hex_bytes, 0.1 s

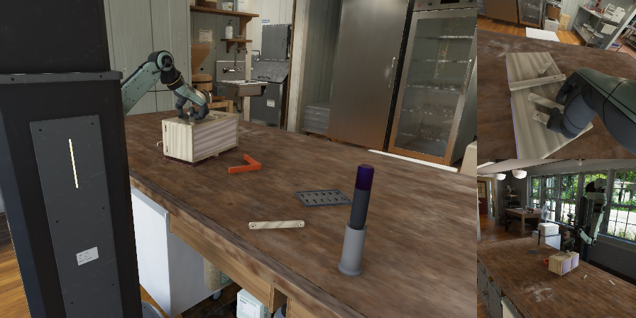R -178 263 1235, -14 95 29, 97 8 21, 10, tips 23 36 129, 23 76 131, 8 52 86, -13 49 77. Base. Camera 425, 1 32 95, 100 -2 0

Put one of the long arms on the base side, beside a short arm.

800800800800800800ECF800800800800800800800800800800800800800800800
